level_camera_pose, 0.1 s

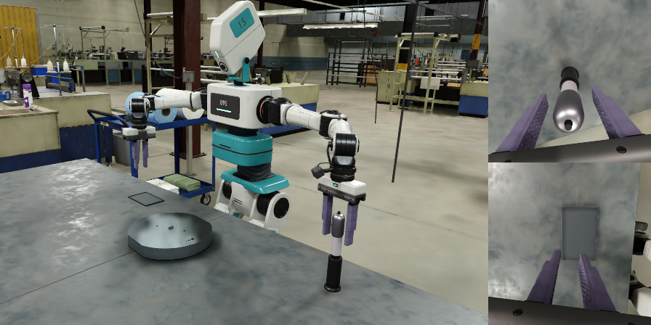R -435 480 1645, 0 100 0, 79 0 61, 30. L 274 482 1007, 1 100 -1, -58 1 82, 70. Base. Camera 1409, 1 27 96, 100 -3 0
R391620661500600500579500561030 L569621502501600499442501582070 B500500500

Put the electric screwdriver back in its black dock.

L568615502
